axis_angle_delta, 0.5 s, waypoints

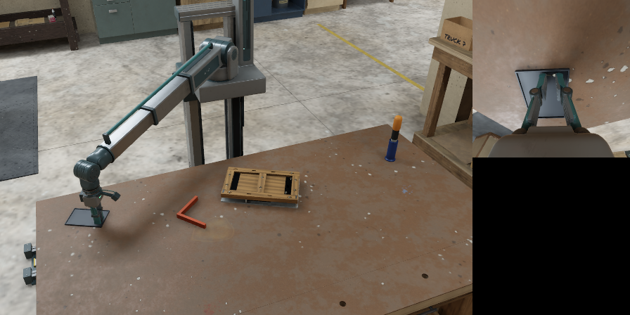R 689 -683 18, 0 0 -100, 91 -42 0, 15. Base. Camera 2134 -568 1209, -79 25 -56, 31 95 -2

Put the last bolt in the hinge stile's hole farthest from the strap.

position: -1.2 -1.4 0.0; rotation: 0.00 1.00 0.10 0.1; gripper: 1.1
base: 0.0 0.0 0.0
